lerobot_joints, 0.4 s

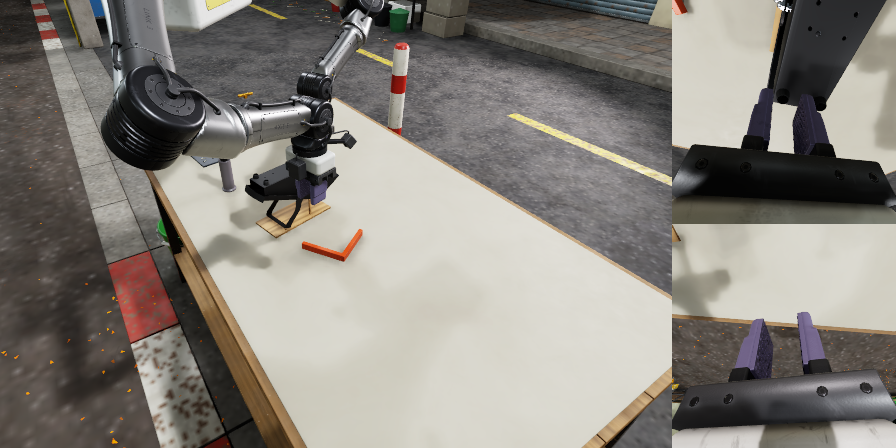R joints 45 56 -87 122 49 -75 11, 332 -241 289, 0 0 -100, 87 -50 0, 28. L joints 59 28 -123 117 40 -66 -12, 254 105 219, 1 0 -100, -86 51 -1, 23. Torso joints 636. Base. Camera 541 -976 788, -16 78 -61, 98 21 0
{"right_j1.pos": 44.8, "right_j2.pos": 55.5, "right_j3.pos": -87.2, "right_j4.pos": 121.6, "right_j5.pos": 49.4, "right_j6.pos": -74.9, "right_j7.pos": 10.7, "right_grip.pos": 30, "left_j1.pos": 59.4, "left_j2.pos": 27.7, "left_j3.pos": -123.5, "left_j4.pos": 116.5, "left_j5.pos": 39.6, "left_j6.pos": -66.4, "left_j7.pos": -11.9, "left_grip.pos": 25, "t1.pos": 635.6, "forward.pos": 0.0, "left.pos": 0.0, "turn_left.pos": 0.0}

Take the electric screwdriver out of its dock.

{"right_j1.pos": 44.8, "right_j2.pos": 55.5, "right_j3.pos": -87.2, "right_j4.pos": 121.6, "right_j5.pos": 49.4, "right_j6.pos": -75.0, "right_j7.pos": 10.8, "right_grip.pos": 30, "left_j1.pos": 60.2, "left_j2.pos": 28.1, "left_j3.pos": -123.2, "left_j4.pos": 118.0, "left_j5.pos": 40.1, "left_j6.pos": -67.2, "left_j7.pos": -11.7, "left_grip.pos": 25, "t1.pos": 635.6, "forward.pos": 0.0, "left.pos": 0.0, "turn_left.pos": 0.0}
